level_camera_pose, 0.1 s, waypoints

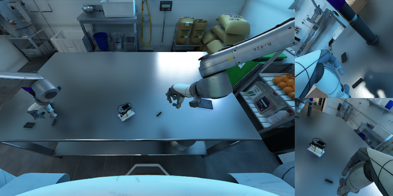R 128 458 319, -10 99 -4, -61 -2 79, 0, tips 18 39 122, 19 62 124, 7 47 80, -11 43 72. L -598 593 310, 0 97 -25, 100 3 9, 16, tips 16 -28 122, 18 -74 124, 7 -47 80, -11 -44 71. Base. Head 0 52. Camera 660, 0 79 61, 100 0 0
R532615330490599496439498579000t500500500i500500500m500500500r500500500 L351648327500597475600503509016t500500500i500500500m500500500r500500500 B500500500 E500500

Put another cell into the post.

R532615330489599496439497580000t500501500i500499500m500499499 L351650327500597476600502508000t500490497i501509497m500500498r500500499 E499500
